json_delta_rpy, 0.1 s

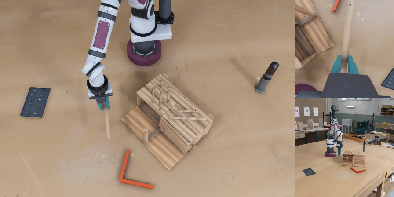R 366 -193 159, 0 -1 -100, 9 -100 1, 15. Camera 879 -82 1090, -49 5 -87, 13 99 -1

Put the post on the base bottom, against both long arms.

{"arm": {"position": {"x": 2.6, "y": 15.6, "z": 0.8}, "rotation": {"roll": 0.0, "pitch": 0.0, "yaw": -4.1}, "grip": 0.00}}
